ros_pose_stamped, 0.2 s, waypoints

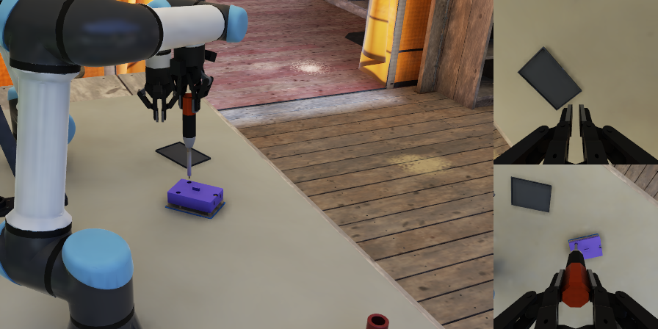R 402 61 275, 0 0 -100, 51 -86 0, 32. L 412 343 130, 1 -1 -100, -94 34 -1, 10. Camera -117 -1371 876, 39 80 -45, 91 -41 4
right_pose: {position: {x: 0.4024, y: 0.0615, z: 0.2752}, orientation: {x: -0.964, y: -0.265, z: -0.001, w: 0.001}}
right_gripper: {position: 0.0325}
left_pose: {position: {x: 0.4124, y: 0.3430, z: 0.1300}, orientation: {x: 0.574, y: -0.819, z: 0.005, w: 0.000}}
left_gripper: {position: 0.0100}

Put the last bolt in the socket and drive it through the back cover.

right_pose: {position: {x: 0.4014, y: 0.0615, z: 0.2682}, orientation: {x: -0.964, y: -0.266, z: -0.001, w: 0.001}}
right_gripper: {position: 0.0227}
left_pose: {position: {x: 0.4124, y: 0.3429, z: 0.1301}, orientation: {x: 0.574, y: -0.819, z: 0.005, w: 0.000}}
left_gripper: {position: 0.0106}
